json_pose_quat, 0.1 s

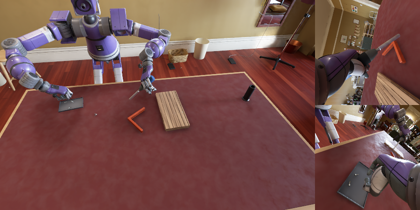R 494 -196 57, 0 0 -100, -19 98 0, 2, tips 18 34 106, 19 60 108, 7 44 74, -10 40 66. L 585 349 152, 53 43 -73, -79 57 -24, 0, tips 20 -66 115, 22 -75 125, 6 -44 122, -13 -61 121. Base. Camera 1299 254 789, -67 12 -73, 16 99 2
{"right": {"position": [0.494, -0.196, 0.057], "rotation": [0.001, 0.098, -0.995, -0.001], "gripper": 0.002, "thumb": [0.018, 0.034, 0.106], "index": [0.019, 0.060, 0.108], "middle": [0.007, 0.044, 0.074], "ring": [-0.010, 0.040, 0.066]}, "left": {"position": [0.585, 0.349, 0.152], "rotation": [0.364, -0.461, 0.807, 0.059], "gripper": 0.000, "thumb": [0.020, -0.066, 0.115], "index": [0.022, -0.075, 0.125], "middle": [0.006, -0.044, 0.122], "ring": [-0.013, -0.061, 0.121]}, "base": [0.000, 0.000, 0.000]}

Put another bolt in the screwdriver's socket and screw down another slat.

{"right": {"position": [0.492, -0.189, 0.049], "rotation": [0.003, 0.176, -0.984, 0.003], "ring": [-0.010, 0.041, 0.065]}, "left": {"position": [0.575, 0.304, 0.149], "rotation": [0.329, -0.460, 0.825, 0.019], "thumb": [0.022, -0.094, 0.092], "index": [0.021, -0.065, 0.124], "middle": [0.005, -0.035, 0.117]}}
